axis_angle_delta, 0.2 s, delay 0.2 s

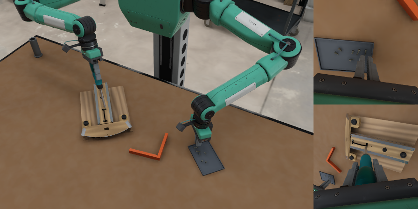R 511 -43 209, 21 26 -94, -46 -82 -33, 34. L 509 437 42, 0 0 -100, -74 -68 -1, 6. Base. Camera 1224 630 1034, -60 -33 -73, -47 88 0

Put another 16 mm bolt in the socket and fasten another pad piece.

right position: 0.0 0.0 0.1; rotation: 0.65 -0.72 -0.23 0.1; gripper: 0.1
left position: 0.0 0.0 -0.6; rotation: -0.08 0.09 0.99 0.3; gripper: 0.8
base: 0.0 0.0 0.0
